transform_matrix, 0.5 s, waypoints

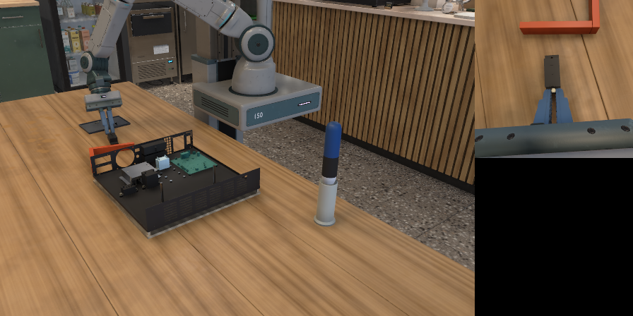R -135 -436 784, 47 -7 -88, -18 -98 -1, 6. Base. Camera 1146 -868 1304, -72 54 -43, 59 81 0
matrix: 0.866 -0.177 0.468 -0.135 -0.162 -0.984 -0.073 -0.436 0.474 -0.013 -0.881 0.784; gripper: 0.006
base: 0.000 0.000 0.000

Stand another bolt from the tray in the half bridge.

matrix: 0.865 -0.170 0.472 -0.136 -0.158 -0.985 -0.065 -0.436 0.476 -0.018 -0.879 0.781; gripper: 0.000
